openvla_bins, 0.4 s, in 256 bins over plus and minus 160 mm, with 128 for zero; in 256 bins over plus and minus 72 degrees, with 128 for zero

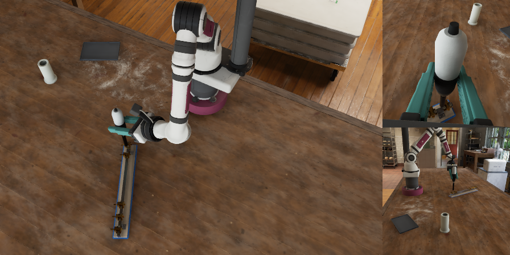R -220 -9 1122, -77 -8 63, 47 -74 48, 30. Camera 1848, -1 -55 -84

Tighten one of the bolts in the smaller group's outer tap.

127 124 130 128 130 131 0
